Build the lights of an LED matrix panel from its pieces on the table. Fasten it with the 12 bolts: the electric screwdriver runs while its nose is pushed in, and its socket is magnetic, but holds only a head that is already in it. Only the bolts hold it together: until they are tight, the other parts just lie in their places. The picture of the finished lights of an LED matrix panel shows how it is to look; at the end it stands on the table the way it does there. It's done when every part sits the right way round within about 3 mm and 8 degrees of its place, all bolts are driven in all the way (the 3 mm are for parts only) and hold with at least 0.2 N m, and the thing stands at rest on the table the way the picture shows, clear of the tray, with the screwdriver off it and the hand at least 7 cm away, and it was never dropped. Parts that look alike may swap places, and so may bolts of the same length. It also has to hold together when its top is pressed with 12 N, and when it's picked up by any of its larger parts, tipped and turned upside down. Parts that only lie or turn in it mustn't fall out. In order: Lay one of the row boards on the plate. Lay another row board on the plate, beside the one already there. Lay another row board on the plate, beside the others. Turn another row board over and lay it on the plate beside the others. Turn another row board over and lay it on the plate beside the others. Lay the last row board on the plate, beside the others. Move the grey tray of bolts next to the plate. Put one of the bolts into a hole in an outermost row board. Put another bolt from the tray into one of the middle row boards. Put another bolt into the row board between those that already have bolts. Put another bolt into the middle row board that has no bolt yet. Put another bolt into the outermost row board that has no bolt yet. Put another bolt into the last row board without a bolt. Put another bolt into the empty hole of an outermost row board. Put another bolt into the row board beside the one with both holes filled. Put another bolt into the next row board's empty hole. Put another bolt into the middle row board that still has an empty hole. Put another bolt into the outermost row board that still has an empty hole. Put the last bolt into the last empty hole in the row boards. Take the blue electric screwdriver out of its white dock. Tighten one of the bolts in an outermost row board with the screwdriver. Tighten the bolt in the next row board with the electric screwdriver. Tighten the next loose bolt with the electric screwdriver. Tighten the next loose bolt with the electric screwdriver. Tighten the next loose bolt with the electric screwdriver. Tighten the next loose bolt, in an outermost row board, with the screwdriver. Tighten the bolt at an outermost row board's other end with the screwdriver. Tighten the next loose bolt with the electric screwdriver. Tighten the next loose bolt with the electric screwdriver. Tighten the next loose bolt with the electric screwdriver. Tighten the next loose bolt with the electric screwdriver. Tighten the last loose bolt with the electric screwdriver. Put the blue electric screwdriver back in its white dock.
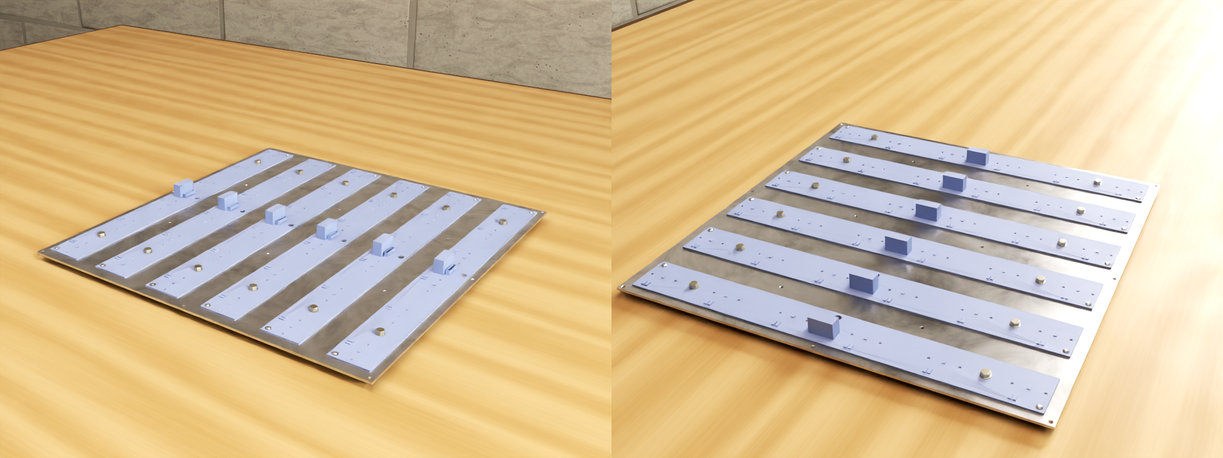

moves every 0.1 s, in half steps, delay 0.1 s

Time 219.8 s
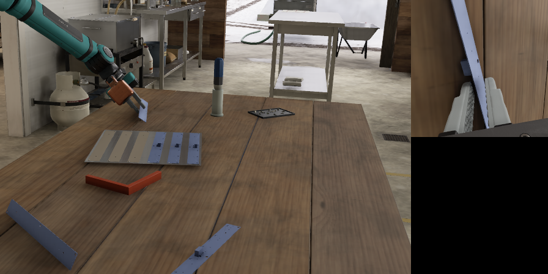C517 R446626736564577506576436507016

R498498499500500500488
hold
hold
hold
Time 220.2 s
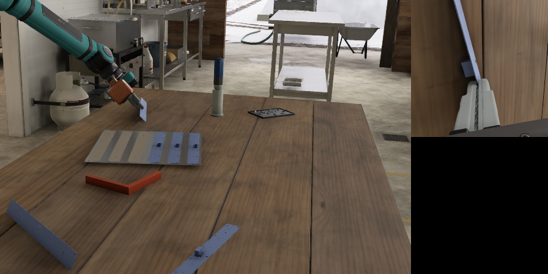C517 R446626736564576506576436507001

hold
R501504498
R501498498501500503500
R501494498
R501490498501500509500
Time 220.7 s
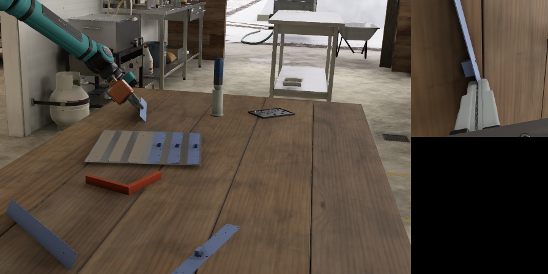C517 R446625736564576506576436507001

R499488497499500515500
R499486497498500527500
R499488497497500537500
R498490499497500544500
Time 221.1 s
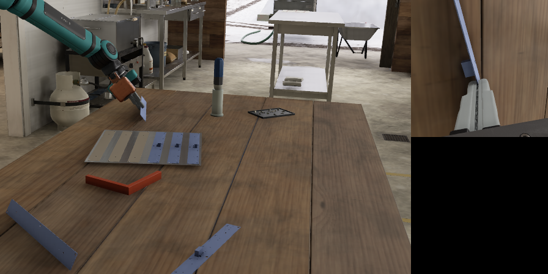C517 R446624736557582505582443507001

R498492499497498548500
R496494499496498550500
R496494500496498550500
R498496499496500550500
